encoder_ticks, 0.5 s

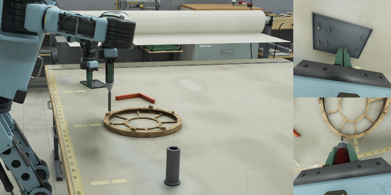R joints 102 35 -92 125 -100 88 -84, 358 -110 172, 0 0 -100, -9 -100 0, 32. L joints 90 76 -107 113 -111 59 59, 349 415 15, 0 0 -100, 28 -96 -1, 2. Torso joints 458. Base. Camera 29 -1913 620, 25 93 -28, 97 -25 2
3207,2443,1000,3475,916,3052,1092,32,3077,2915,825,3329,788,2714,2720,2,458,0,0,2048

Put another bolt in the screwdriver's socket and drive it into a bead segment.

3193,2442,989,3468,897,3043,1088,0,3109,2928,858,3348,871,2755,2616,0,458,0,0,2048
